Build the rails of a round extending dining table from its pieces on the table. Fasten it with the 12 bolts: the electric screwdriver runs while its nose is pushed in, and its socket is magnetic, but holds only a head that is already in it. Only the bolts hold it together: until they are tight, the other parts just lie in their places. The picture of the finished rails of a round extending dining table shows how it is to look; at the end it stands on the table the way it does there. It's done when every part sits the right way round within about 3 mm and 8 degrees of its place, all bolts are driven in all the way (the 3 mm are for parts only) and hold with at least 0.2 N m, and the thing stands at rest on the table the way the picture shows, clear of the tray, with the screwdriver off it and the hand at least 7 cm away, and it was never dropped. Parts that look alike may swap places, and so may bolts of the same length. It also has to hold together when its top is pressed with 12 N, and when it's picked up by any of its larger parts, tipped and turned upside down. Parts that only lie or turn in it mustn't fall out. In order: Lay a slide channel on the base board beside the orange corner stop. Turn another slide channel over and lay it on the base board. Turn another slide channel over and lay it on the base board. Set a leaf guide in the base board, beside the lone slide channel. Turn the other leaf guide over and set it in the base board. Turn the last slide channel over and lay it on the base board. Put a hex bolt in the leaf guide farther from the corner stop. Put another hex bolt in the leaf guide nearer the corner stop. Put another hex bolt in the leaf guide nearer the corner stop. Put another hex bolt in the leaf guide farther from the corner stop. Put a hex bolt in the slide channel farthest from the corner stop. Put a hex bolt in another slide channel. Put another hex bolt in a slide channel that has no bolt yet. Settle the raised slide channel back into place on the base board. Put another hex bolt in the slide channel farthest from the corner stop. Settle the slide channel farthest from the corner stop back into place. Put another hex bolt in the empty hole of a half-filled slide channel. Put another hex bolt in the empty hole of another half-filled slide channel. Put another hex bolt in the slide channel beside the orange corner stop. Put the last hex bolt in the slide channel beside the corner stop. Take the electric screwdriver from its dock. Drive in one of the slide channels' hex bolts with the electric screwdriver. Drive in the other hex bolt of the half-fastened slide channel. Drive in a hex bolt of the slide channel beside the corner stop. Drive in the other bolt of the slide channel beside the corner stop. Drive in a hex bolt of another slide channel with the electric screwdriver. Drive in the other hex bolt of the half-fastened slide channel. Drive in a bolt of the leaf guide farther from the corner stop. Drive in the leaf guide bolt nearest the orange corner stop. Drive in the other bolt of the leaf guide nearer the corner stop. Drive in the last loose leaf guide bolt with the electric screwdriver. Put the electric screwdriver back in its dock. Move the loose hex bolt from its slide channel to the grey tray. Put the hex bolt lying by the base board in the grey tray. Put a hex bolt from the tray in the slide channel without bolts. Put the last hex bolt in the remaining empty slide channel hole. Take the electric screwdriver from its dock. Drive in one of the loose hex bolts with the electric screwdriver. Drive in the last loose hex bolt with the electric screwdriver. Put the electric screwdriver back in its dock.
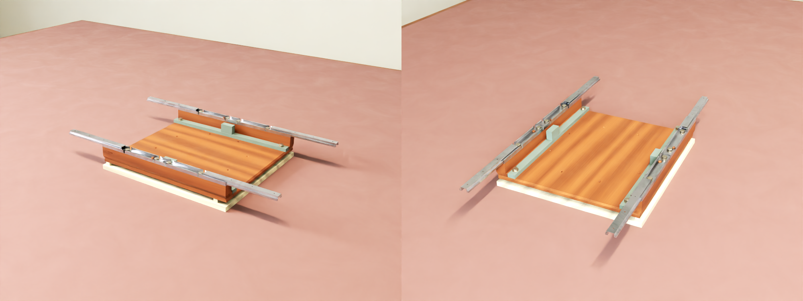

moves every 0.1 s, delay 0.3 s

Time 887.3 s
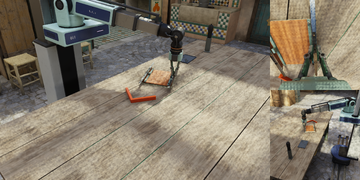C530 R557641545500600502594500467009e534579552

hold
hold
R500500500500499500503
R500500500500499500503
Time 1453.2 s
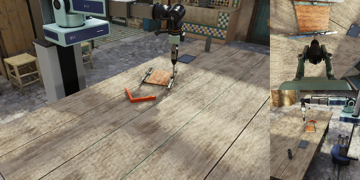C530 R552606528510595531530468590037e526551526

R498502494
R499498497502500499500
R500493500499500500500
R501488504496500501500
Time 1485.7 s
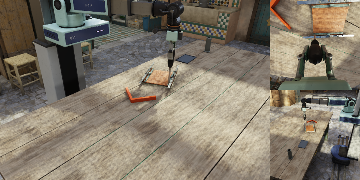C530 R547605523500600501533499595037e525549534

hold
hold
hold
hold
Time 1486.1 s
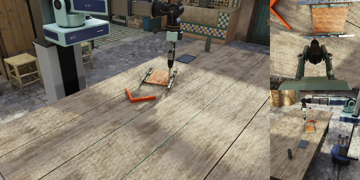C530 R547606523500600501533499595037e525549534

hold
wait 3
R500499501
hold
R499499502
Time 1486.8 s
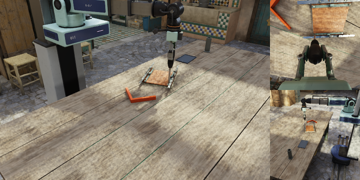C530 R547606523500600501533499595037e525549534

hold
hold
hold
hold
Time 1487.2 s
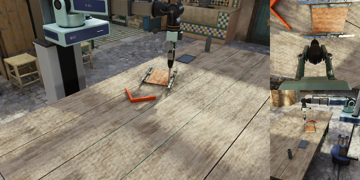C530 R547606524500600501533499595037e525549535

hold
hold
hold
hold
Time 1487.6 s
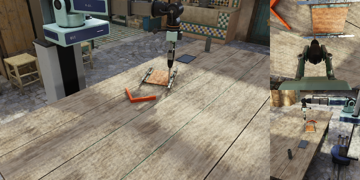C530 R547606524500600501533499595037e525549535

hold
R500501500
R501503500
R501504500
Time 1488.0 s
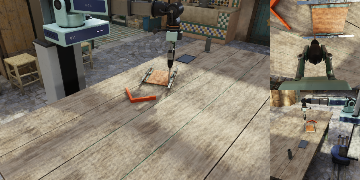C530 R547606524500600501533499595037e525549535

R501504500
R500505500
hold
hold
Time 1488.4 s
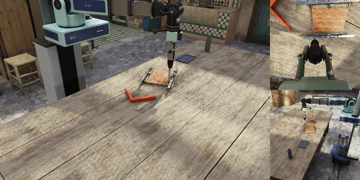C530 R547607524500600501533499595037e526550535

hold
R500504500
hold
R500505500
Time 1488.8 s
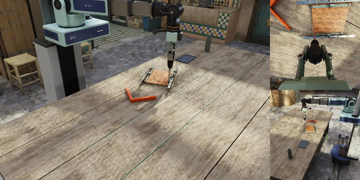C530 R547607524500600501533499595037e525550535

hold
hold
hold
R501504500
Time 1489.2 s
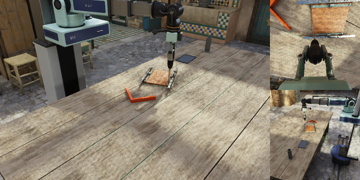C530 R547607524500600501533499595037e525550535

R501505500
hold
hold
hold
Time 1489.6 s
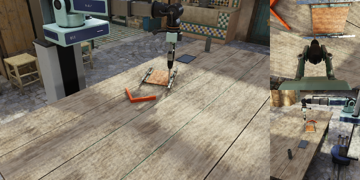C530 R547607524500600501533499595037e525551535

R500505500
hold
hold
hold
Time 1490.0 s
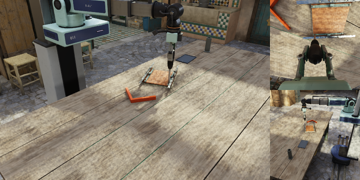C530 R547608524500600501533499595037e526551535

hold
hold
hold
hold
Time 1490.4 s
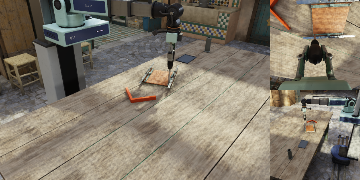C530 R547608524500600501533499595037e525551535

hold
hold
hold
hold
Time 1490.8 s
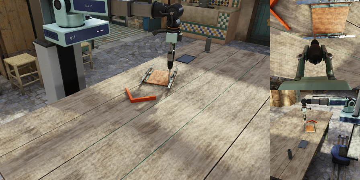C530 R547608524500600501533499595037e525551535

hold
R500505500
hold
hold
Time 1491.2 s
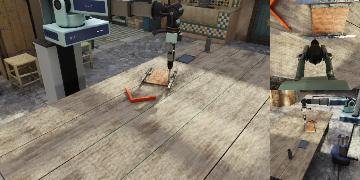C530 R547608524500600501533499595037e525551535

hold
R501505500
hold
hold
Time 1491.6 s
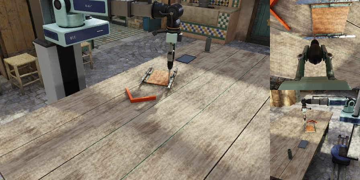C530 R547608524500600501533499595037e525551535

hold
R500505500
hold
hold
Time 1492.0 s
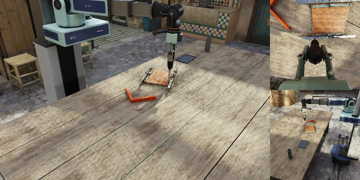C530 R547608524500600501533499595037e526551535

hold
hold
R501505500
hold
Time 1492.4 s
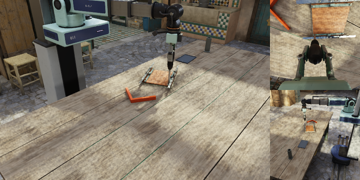C530 R547608524500600501532499595037e525552535

hold
hold
R500506500
hold
R500505500
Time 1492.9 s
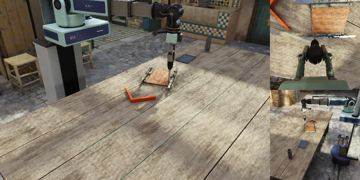C530 R547608524500600501532499595037e526552535

hold
hold
hold
hold
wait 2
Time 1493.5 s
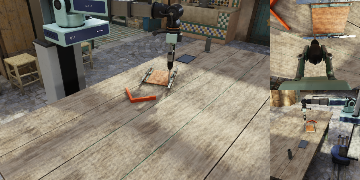C530 R547608524500600501532499595037e525552535

hold
R501506500
hold
hold
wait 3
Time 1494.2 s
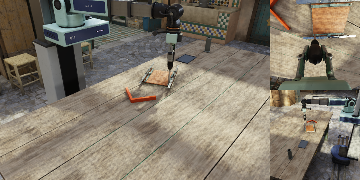C530 R547608524500600501532499595037e525552535

hold
hold
hold
hold
R500506500
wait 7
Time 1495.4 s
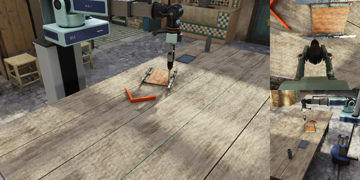C530 R547608524500600501533499595037e525552535

hold
hold
hold
hold
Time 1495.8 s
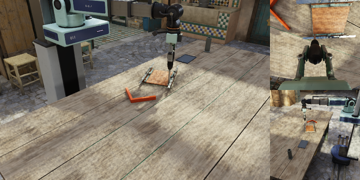C530 R547608524500600501533499595037e525552535

hold
hold
hold
hold
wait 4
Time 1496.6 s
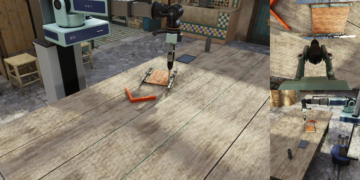C530 R547608524500600501533499595037e525552535

hold
hold
hold
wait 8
R501505501
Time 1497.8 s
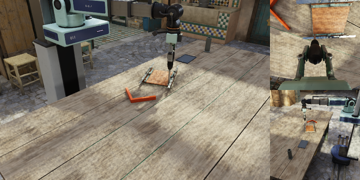C530 R547608524500600501533499595037e525552535

R502503503498500501500
R503500507495500502500
R505500513491500503500
R507501519487500504500
R508504523484500505500
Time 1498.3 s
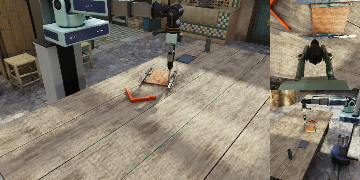C530 R547608524500600501532499595037e526551535

R509506526482500506500
R509508527481500506500
R509509526481500506500
R508509524483500506500
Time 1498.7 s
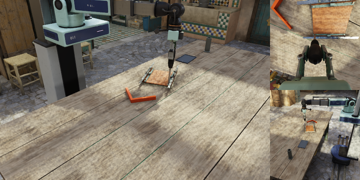C530 R549608529495599487532514594037e529552546

R507509520486500505500
R505507514490500503500
R503503508494500502500
R501499503
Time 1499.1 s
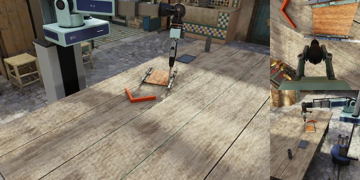C530 R552610538488593466530536588037e535556564

R500494500500500500500
R498485498503500499500
R492478495506500498500
R475479490511500496500
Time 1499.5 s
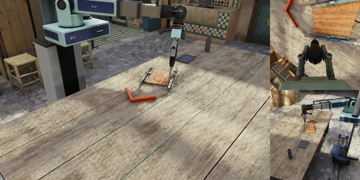C530 R553612542485589457529545584037e538559571

R456484487515500495500
R441490486518500494500
R436492486519500494500
R438493487518500494500
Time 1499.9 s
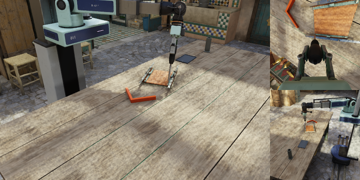C530 R551606540487592463530539587037e535553567

R444493488517500494500
R452494489514500495500
R460495491512500496500
R470496493509500497500
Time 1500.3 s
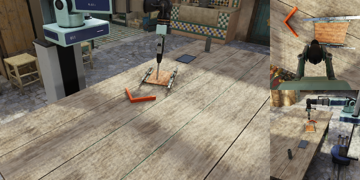C530 R531603536494598483532518593037e512548555

R479497495506500498500
R488498497
hold
hold
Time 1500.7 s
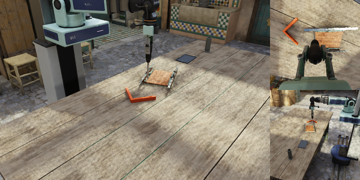C530 R516601532500600499532501595037e494546545

hold
hold
hold
hold
hold
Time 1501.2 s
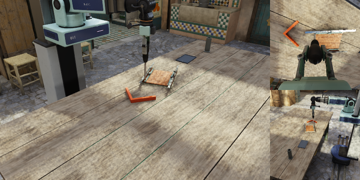C530 R514601532500600501532499595037e493546544

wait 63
R501499502
R502500507
R503502510
R503505509
R502508506
R501509502
R501508501
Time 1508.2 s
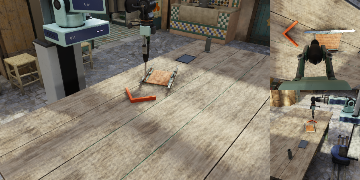C530 R515602534500600501532499595037e493546546

hold
hold
hold
hold
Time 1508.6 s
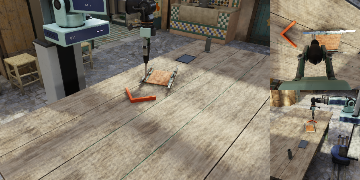C530 R515604535500600501532499595037e494548547

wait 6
R499500500
R499501500
hold
R500501500
R500501500
hold
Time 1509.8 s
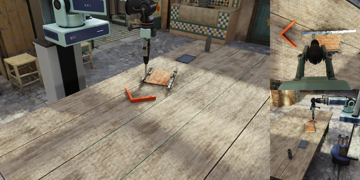C530 R515605535500600501532499595037e494549547

hold
hold
hold
hold
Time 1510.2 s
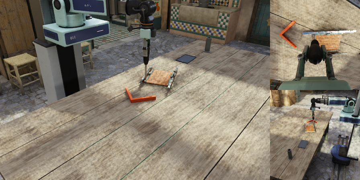C530 R515606535500600501532499595037e494549547

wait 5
R500501500
R500502501
R500503501
R500504501
hold
hold
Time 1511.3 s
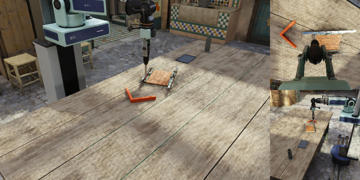C530 R515606535500600501532499595037e494549547

hold
R500503500
R500504500
hold
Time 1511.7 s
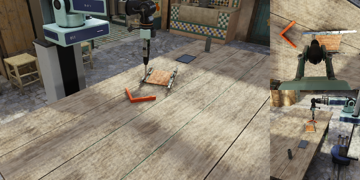C530 R515606535500600500532500595037e494550547

hold
hold
R500503500
R500504500
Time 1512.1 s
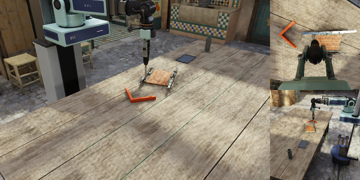C530 R515607535500600500532499595037e494550547

hold
hold
hold
hold
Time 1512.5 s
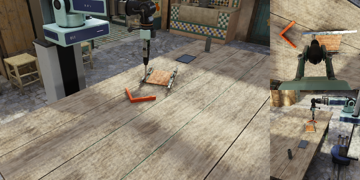C530 R515607535500600500532499595037e493550547

R501504500
hold
hold
R500504500
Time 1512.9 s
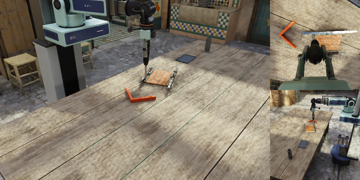C530 R515607535500600500532499595037e493550547

hold
hold
hold
hold
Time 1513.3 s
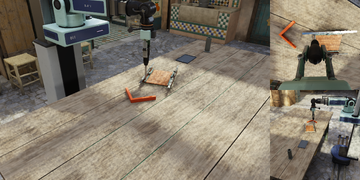C530 R515607535500600500532499595037e494551547

hold
hold
hold
hold
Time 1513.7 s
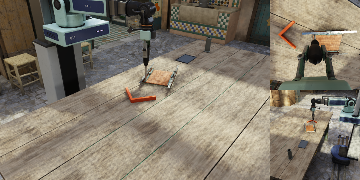C530 R515608535501600501532499595037e493551547

hold
hold
R500504500
hold
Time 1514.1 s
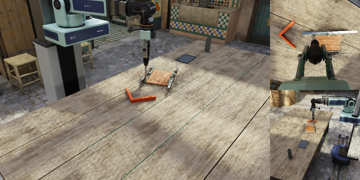C530 R515607535500600501532499595037e494551547

hold
R501504500
hold
hold
